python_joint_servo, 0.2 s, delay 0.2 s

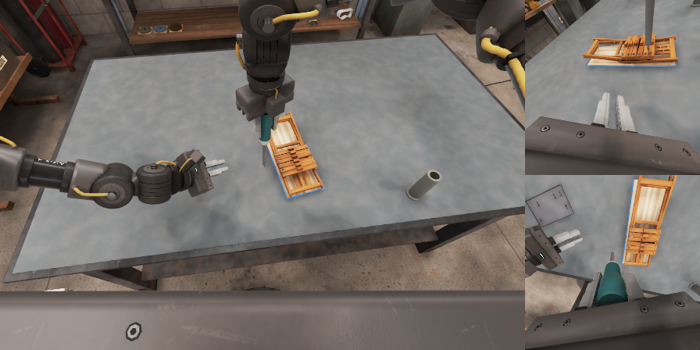R joints 110 -1 -110 90 -69 19 -34, 512 -6 259, 1 0 -100, 57 -82 1, 35. L joints 71 42 -124 113 17 -31 -141, 519 119 90, 59 -60 -54, -80 -39 -45, 12. Torso joints 762. Base. Head 0 58. Camera 119 1 683, 53 0 -85, 0 -100 0
right.servo_j([1.918, -0.014, -1.924, 1.570, -1.211, 0.337, -0.590])
right.gripper.move(0.035)
left.servo_j([1.232, 0.739, -2.156, 1.978, 0.302, -0.533, -2.460])
left.gripper.move(0.012)
torso.move(0.762)
base.move(0.000, 0.000, 0.000)
head.move(-0.002, 1.012)

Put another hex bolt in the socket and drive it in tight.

right.servo_j([1.908, 0.061, -1.987, 1.492, -1.201, 0.357, -0.717])
right.gripper.move(0.000)
left.servo_j([1.509, 0.665, -2.169, 1.827, -0.371, -0.341, -2.396])
torso.move(0.765)
